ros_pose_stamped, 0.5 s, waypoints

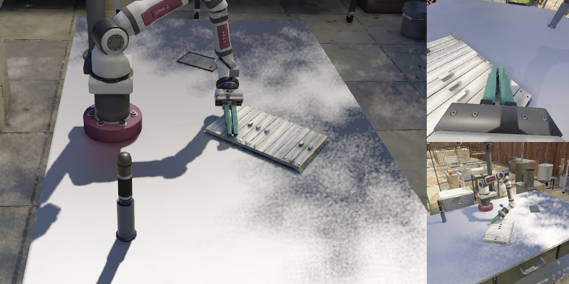R 344 -80 34, 0 -88 -47, -100 0 0, 6. Camera 69 -1439 925, 13 82 -56, 99 -12 7
pose: {position: {x: 0.3443, y: -0.0795, z: 0.0337}, orientation: {x: 0.608, y: -0.604, z: 0.364, w: 0.364}}
gripper: {position: 0.0060}

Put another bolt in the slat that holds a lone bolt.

pose: {position: {x: 0.3443, y: -0.0796, z: 0.0331}, orientation: {x: 0.608, y: -0.604, z: 0.364, w: 0.364}}
gripper: {position: 0.0210}
